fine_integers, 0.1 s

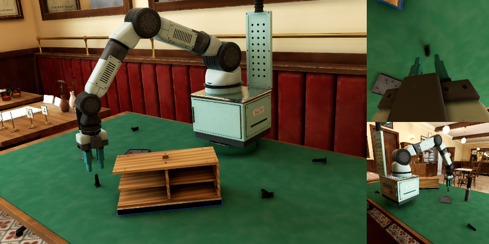R 543 -193 75, 4 -2 -100, 97 -23 5, 32. Camera 1178 846 573, -69 -66 -30, -67 74 -8
54292,-19261,7466,24279,19224,302,3238

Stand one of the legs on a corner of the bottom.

54337,-19286,7168,25030,18943,87,3238
